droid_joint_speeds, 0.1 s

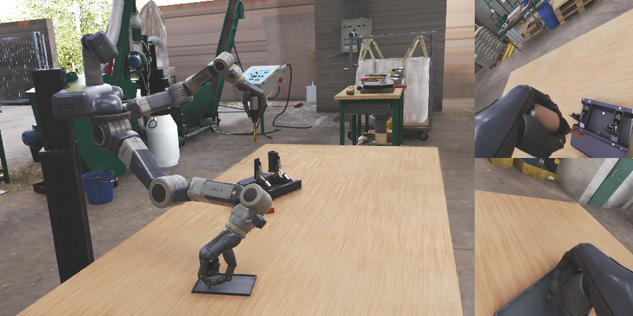R joints 53 62 -11 28 -30 -107 126, 311 -699 12, -8 -19 -98, -99 -5 9, 0, tips 18 41 105, 19 54 108, 7 44 68, -10 42 61, -22 41 54. L joints 13 103 -67 61 67 -87 36, 630 41 324, 0 2 -100, -99 17 1, 22, tips 14 -26 124, 24 -63 126, 7 -63 125, -10 -43 56, -21 -42 51. Torso joints 485. Base. Camera 159 -1711 580, 21 95 -23, 97 -23 -6

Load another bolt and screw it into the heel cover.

[0.00, 0.00, 0.00, 0.00, 0.00, 0.00, 0.00, 1.00, 0.000, 0.000, 0.000, 0.000, 0.000, 0.000, 0.000, 0.000, 0.000, 0.000, 0.000, 0.000, 0.000, 0.000, 0.000, 0.00, 0.00, 0.00, 0.00, 0.00, 0.00, 0.00, 0.93, 0.000, 0.000, 0.000, 0.000, 0.000, 0.000, 0.000, 0.000, 0.000, 0.000, 0.000, 0.000, 0.000, 0.000, 0.000, 0.000, 0.000, 0.000, 0.00]
